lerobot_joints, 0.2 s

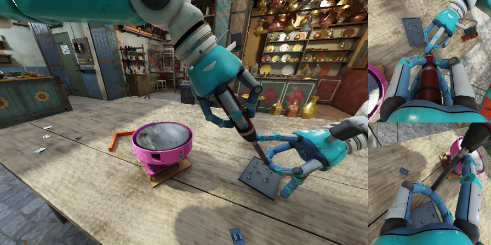R joints 26 46 -32 101 104 -68 34, 396 -148 121, -10 84 -54, 98 1 -17, 0, tips 0 -4 111, 78 0 121, 0 7 111, -85 0 118. L joints 85 36 -76 110 -97 49 0, 391 -63 238, 6 -60 -79, -6 -80 60, 22, tips 0 17 123, 18 0 122, 0 -18 122, -18 0 122. Torso joints 461. Base. Head 7 25. Camera 168 12 326, 90 11 -42, 13 -99 0
{"right_j1.pos": 25.9, "right_j2.pos": 45.7, "right_j3.pos": -31.7, "right_j4.pos": 100.6, "right_j5.pos": 103.7, "right_j6.pos": -68.3, "right_j7.pos": 34.2, "right_grip.pos": 0, "right_thumb_x.pos": 0.0, "right_thumb_y.pos": -4.3, "right_thumb_z.pos": 110.9, "right_index_x.pos": 77.8, "right_index_y.pos": 0.0, "right_index_z.pos": 121.3, "right_middle_x.pos": 0.0, "right_middle_y.pos": 6.6, "right_middle_z.pos": 111.1, "right_ring_x.pos": -84.8, "right_ring_y.pos": 0.0, "right_ring_z.pos": 117.7, "left_j1.pos": 84.6, "left_j2.pos": 35.8, "left_j3.pos": -76.2, "left_j4.pos": 109.5, "left_j5.pos": -97.3, "left_j6.pos": 48.6, "left_j7.pos": 0.5, "left_grip.pos": 18, "left_thumb_x.pos": 0.0, "left_thumb_y.pos": 17.5, "left_thumb_z.pos": 122.8, "left_index_x.pos": 17.5, "left_index_y.pos": 0.0, "left_index_z.pos": 122.2, "left_middle_x.pos": 0.0, "left_middle_y.pos": -18.2, "left_middle_z.pos": 122.4, "left_ring_x.pos": -18.5, "left_ring_y.pos": 0.0, "left_ring_z.pos": 122.5, "t1.pos": 460.6, "forward.pos": 0.0, "left.pos": 0.0, "turn_left.pos": 0.0, "pan.pos": 7.3, "tilt.pos": 25.0}

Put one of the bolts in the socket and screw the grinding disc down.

{"right_j1.pos": 25.9, "right_j2.pos": 45.7, "right_j3.pos": -31.7, "right_j4.pos": 100.7, "right_j5.pos": 103.6, "right_j6.pos": -68.3, "right_j7.pos": 34.3, "right_grip.pos": 0, "right_thumb_x.pos": 0.0, "right_thumb_y.pos": 2.6, "right_thumb_z.pos": 105.8, "right_index_x.pos": 77.8, "right_index_y.pos": 0.0, "right_index_z.pos": 121.3, "right_middle_x.pos": 0.0, "right_middle_y.pos": -5.6, "right_middle_z.pos": 100.2, "right_ring_x.pos": -84.8, "right_ring_y.pos": 0.0, "right_ring_z.pos": 117.9, "left_j1.pos": 83.4, "left_j2.pos": 35.6, "left_j3.pos": -75.0, "left_j4.pos": 109.6, "left_j5.pos": -98.0, "left_j6.pos": 49.6, "left_j7.pos": 16.1, "left_grip.pos": 6, "left_thumb_x.pos": -1.0, "left_thumb_y.pos": -4.6, "left_thumb_z.pos": 109.7, "left_index_x.pos": -14.4, "left_index_y.pos": -4.0, "left_index_z.pos": 98.2, "left_middle_x.pos": -5.0, "left_middle_y.pos": 16.8, "left_middle_z.pos": 95.8, "left_ring_x.pos": 16.5, "left_ring_y.pos": -3.0, "left_ring_z.pos": 95.4, "t1.pos": 460.6, "forward.pos": -0.2, "left.pos": 0.0, "turn_left.pos": 0.0, "pan.pos": 7.2, "tilt.pos": 25.0}
